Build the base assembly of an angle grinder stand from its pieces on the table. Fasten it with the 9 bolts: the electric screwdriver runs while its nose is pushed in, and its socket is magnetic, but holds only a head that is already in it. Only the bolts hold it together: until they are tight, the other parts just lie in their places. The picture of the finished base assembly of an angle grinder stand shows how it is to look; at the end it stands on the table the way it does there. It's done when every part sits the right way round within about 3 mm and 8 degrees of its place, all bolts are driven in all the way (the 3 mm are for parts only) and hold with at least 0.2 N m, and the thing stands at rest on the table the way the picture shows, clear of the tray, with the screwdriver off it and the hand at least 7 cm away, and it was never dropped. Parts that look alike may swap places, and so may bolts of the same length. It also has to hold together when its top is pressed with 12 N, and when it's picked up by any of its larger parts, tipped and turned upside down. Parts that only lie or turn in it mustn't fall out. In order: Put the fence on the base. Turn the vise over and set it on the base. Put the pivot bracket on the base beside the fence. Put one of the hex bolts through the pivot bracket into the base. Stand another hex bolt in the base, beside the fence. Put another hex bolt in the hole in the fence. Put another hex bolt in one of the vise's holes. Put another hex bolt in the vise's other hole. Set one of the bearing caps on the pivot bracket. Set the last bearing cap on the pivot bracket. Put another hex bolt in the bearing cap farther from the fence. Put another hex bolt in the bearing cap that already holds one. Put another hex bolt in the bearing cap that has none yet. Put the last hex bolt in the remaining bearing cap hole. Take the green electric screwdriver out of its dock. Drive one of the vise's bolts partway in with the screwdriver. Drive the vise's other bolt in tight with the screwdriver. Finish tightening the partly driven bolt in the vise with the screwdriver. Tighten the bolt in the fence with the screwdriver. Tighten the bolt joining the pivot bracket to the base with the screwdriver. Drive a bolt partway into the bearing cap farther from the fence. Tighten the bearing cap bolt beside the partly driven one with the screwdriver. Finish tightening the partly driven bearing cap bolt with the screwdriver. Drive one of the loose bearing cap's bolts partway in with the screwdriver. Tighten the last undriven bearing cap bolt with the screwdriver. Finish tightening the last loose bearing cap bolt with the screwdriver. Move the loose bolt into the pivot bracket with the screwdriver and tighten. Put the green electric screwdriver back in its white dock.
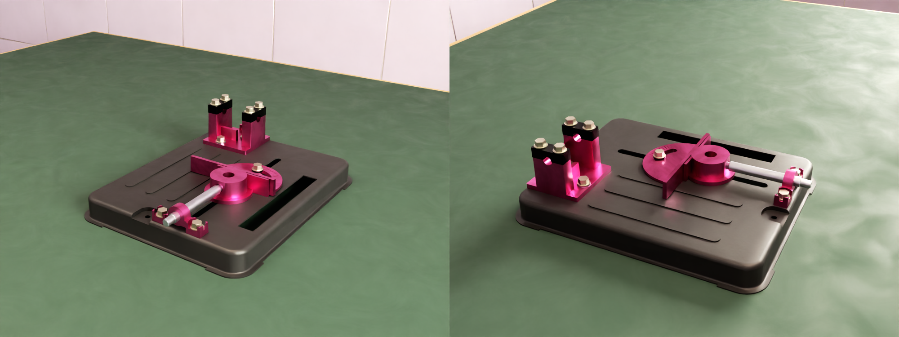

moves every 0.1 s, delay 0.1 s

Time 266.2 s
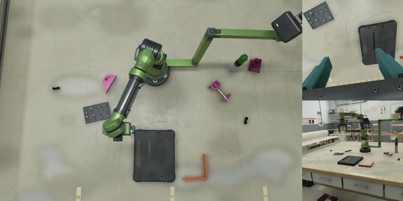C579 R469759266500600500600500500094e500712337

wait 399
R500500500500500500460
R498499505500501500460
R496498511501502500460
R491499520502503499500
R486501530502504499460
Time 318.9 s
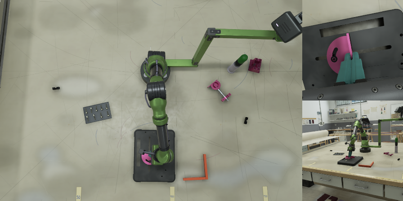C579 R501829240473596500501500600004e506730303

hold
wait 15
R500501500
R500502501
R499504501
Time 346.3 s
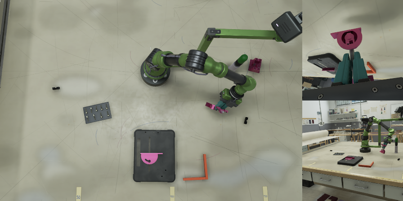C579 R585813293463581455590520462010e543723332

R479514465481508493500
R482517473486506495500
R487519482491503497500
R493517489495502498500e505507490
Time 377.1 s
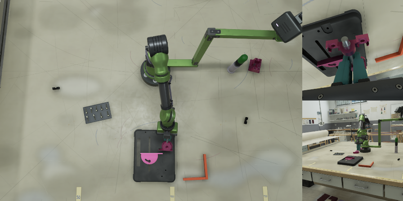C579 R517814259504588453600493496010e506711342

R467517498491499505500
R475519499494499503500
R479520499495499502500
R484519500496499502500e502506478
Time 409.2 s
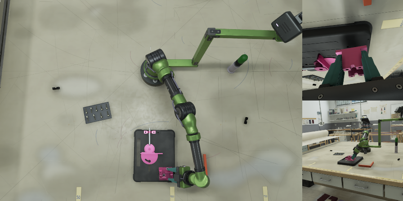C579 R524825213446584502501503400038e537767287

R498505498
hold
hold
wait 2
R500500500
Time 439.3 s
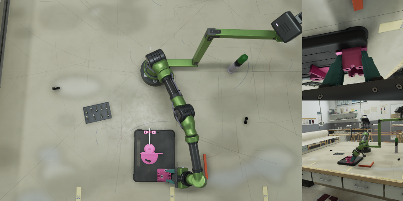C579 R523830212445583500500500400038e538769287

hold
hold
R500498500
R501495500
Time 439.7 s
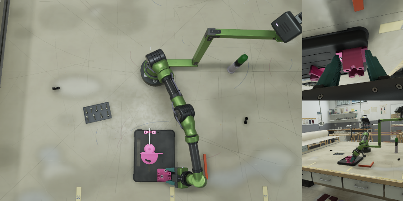C579 R523831212445583500500500400052e538768287

R502490500
R504482501501499500500
R505474502503498500500
R503466506507495499500
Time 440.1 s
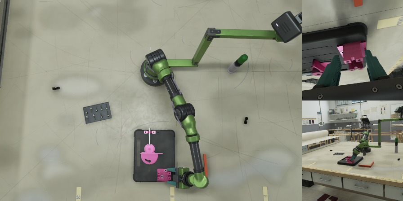C579 R525825213445583500501501400052e538767287

R496463511511492497500
R485463516515489496500
R475466520518487496480
R467473523519485495500
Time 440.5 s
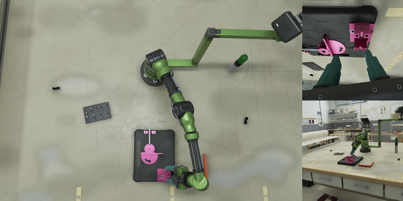C579 R519807219449585510518522404052e534756290

R462480526520485494500
R459487530520485493500
R458492532519484492500
R457495532519484491500
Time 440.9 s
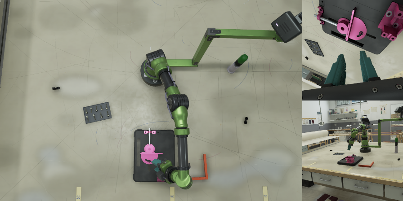C579 R501800232454586523543545421032e526742296

R456496532519485491500
R455497531519485490500
R455498531519484490500
R455502532518485489500
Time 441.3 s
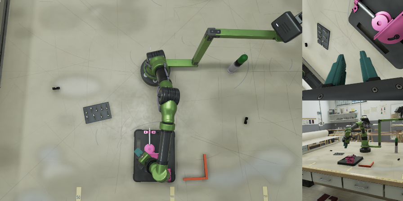C579 R484799244459584536564554445032e518736299

R455505532517485488500
R457506533517485488500
R460507533517485487500
R460508532517486486500
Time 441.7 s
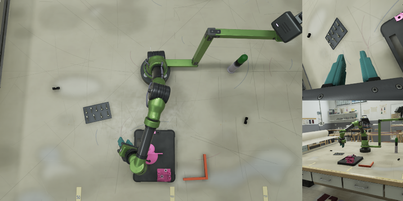C579 R463802260465579550585549481032e506732302

R459511532517486486500
R460516532516486485500
R462520532515487484500
R466524531515487484500
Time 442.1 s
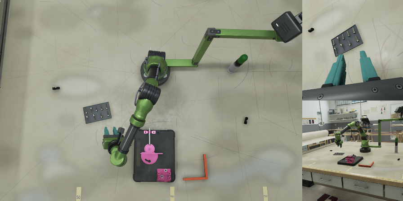C579 R445808275472573562595529509032e496734300

R470528530514488485500
R474532527512490486500
R479532523510492489500
R488529517507494493500
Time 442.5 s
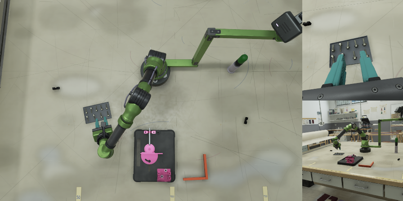C579 R434820286476566571596507526032e489739298

R494524512504496495500
R497516508
R499509504
R500504501
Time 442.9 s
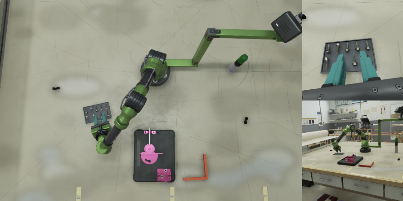C579 R432830291476564573595500531032e485744295

R500501500
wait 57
R500501500500500500487
R500503500
R500506500
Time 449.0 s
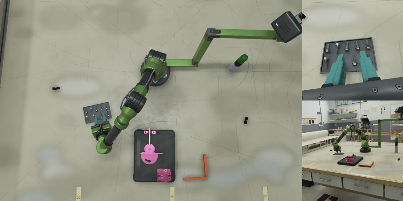C579 R432830291476564573595500531032e485745295

R500510500
R500512501499501500500
R500512503
R500511504
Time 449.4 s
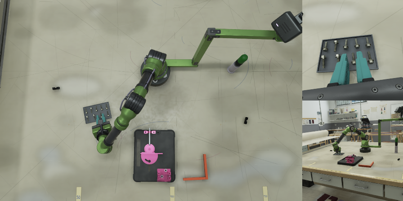C579 R432835291477565573595500530019e483747294

R499508503
hold
R500501500
R500500500500500500481
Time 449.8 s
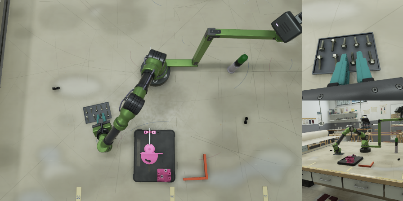C579 R431837292477565573595500530019e483748294

hold
hold
hold
hold
hold
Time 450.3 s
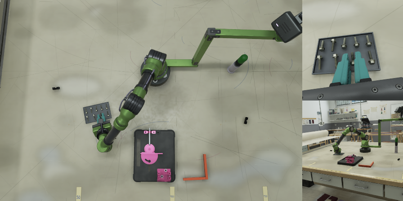C579 R431837292477565573595500530014e483748294

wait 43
R500499500
R500496500
R503490497498500499500
R507484492495500499500
R514481485492500498500
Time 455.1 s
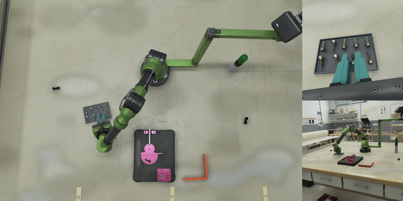C579 R433833291478568570595500530014e484744296

R521481478489500497500
R529484472486501496500
R536487467484501495500
R541489464482500495500
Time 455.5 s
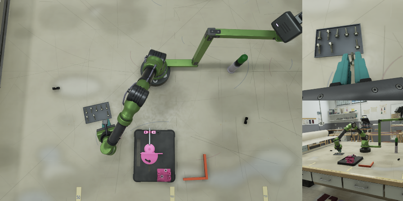C579 R443827281481580558596501529014e487737300

R543491463482501495500
R543493464482501495500
R543494465481500494500
R543495466481500494500
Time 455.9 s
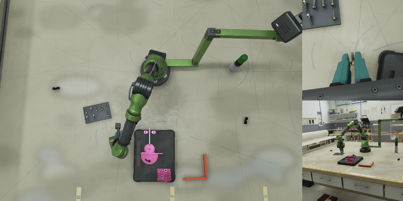C579 R464823263489595530596502529014e494728308

R543497465482501495500
R543499464482501495500
R543499463481501494500
R543499465481500494500
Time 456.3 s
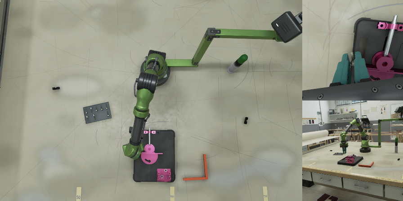C579 R481822249496600506596502527014e497725310

R543500467482500495500
R545501466482501495500
R546501465481501494500
R544503466482500494500
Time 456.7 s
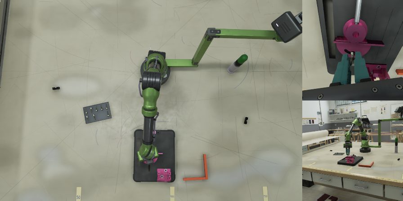C579 R501822233504598479597502525014e501724311

R540505470483500495500
R532507475485500496500
R524508481489500497500
R515508487493500498500
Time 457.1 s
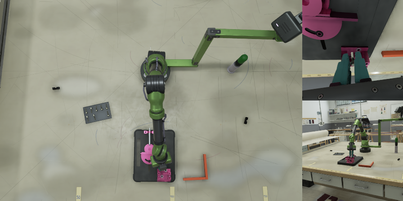C579 R518824220511589455597500525014e505726308

R508506493496500498500
R503504498498500499500
hold
hold
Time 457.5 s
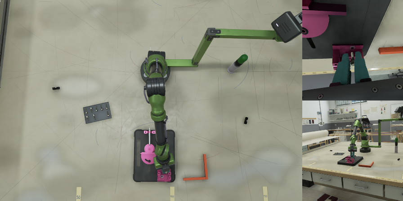C579 R520826218513586451597500525014e505727307

R500502500
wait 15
R500503501
R500504502501500499500
R501505503501500498500
R501507504
R501508505502499499500
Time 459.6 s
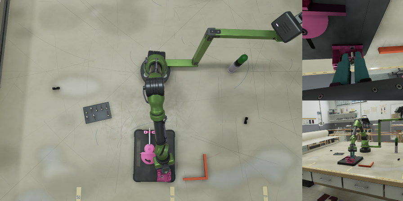C579 R520826219514586450597498524014e504727307

R500500500501500500500
hold
hold
hold
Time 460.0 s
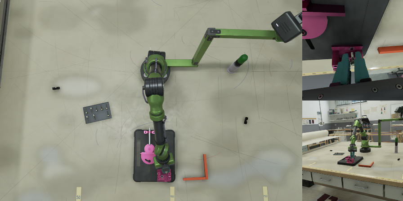C579 R520826219514586451597498524014e504727307

hold
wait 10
R500500499499500500500
hold
R500500500500500500500
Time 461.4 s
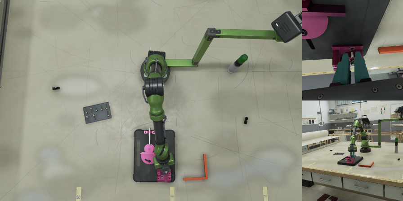C579 R520826219514586450597498524014e504727307

hold
R500500501
R500501502501500500500
R500502502
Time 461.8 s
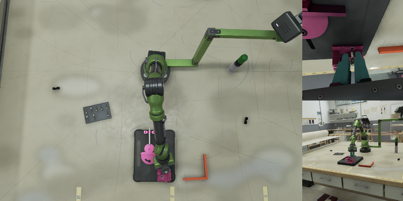C579 R520826219514586450597498524014e504727307

R500504502501500499500
R500504502501500499500
R500504501
R501504501
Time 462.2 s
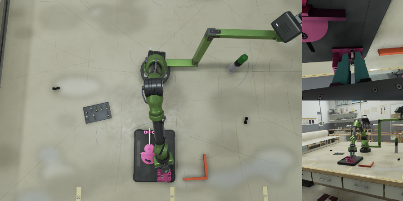C579 R520827220515586452597497524014e503728306

R500498500
hold
hold
hold
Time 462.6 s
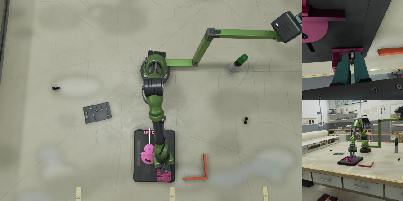C579 R520827220515586452597497524014e503728306

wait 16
R500501501
hold
R501501501
R501502501
R500503501
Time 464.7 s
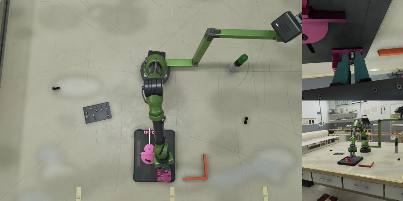C579 R521828220515586452597497524014e503728306

R500503501
R500503500
R500500500500500500500
hold
hold
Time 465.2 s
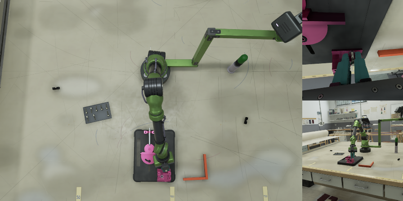C579 R521828220515586451597497524014e503728306

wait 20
R500501500
R500502500501500500500
R500503500
R500504500
R500500500500500500500
hold
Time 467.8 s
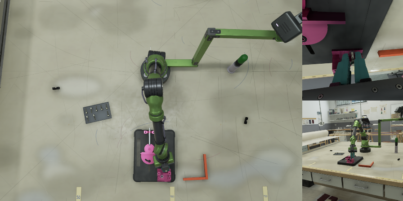C579 R520829220515586452597497524014e503728306

hold
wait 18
R500500501
R499501501
R499502501500500501500
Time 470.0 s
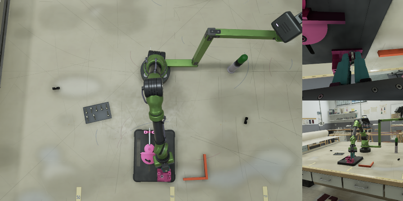C579 R521828220515586452597497524014e503728306

hold
R500500500500500500500
hold
hold
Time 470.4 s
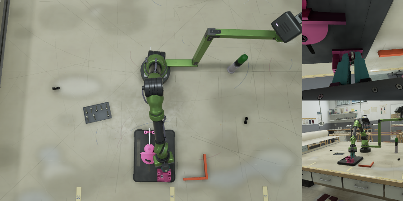C579 R520828220515586451597497524014e503728306

hold
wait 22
R500500500501500500500
R500501500
R500502500
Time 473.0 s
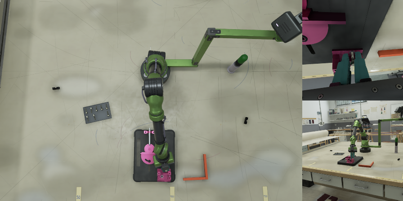C579 R520828220515586452597497524014e503728306

R500504500
R500505501
R500504501
R500503501
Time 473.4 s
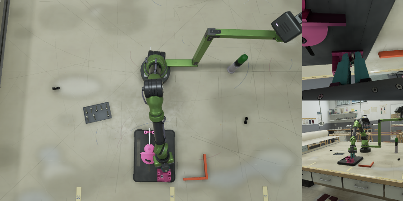C579 R520830220515586452597497524014e503728305

R500503501
hold
R500499500500500500500
hold
